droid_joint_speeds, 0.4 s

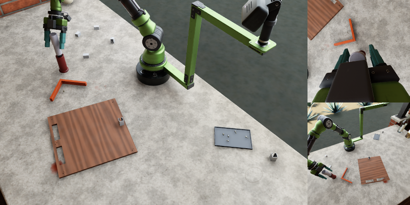R joints 49 30 -10 91 18 85 -140, 351 -298 161, 44 37 -82, 64 -76 0, 62. Camera 659 857 970, -41 -54 -74, -79 61 0

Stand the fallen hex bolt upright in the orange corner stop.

[0.19, -0.02, -0.04, -0.09, -0.16, 0.25, -0.14, 0.74]
